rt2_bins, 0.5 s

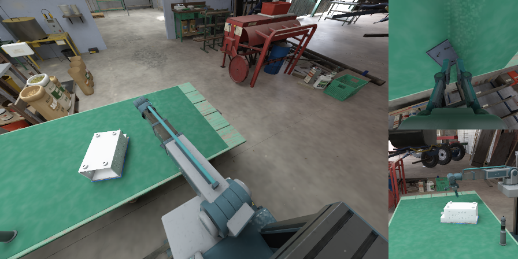R 648 55 115, -26 -28 -92, 4 -96 28, 11. Base. Head -28 50. Camera 23 133 806, 57 -31 -76, -47 -88 0

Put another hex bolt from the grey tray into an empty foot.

0 111 132 106 159 129 62 225 128 128 128 128 128
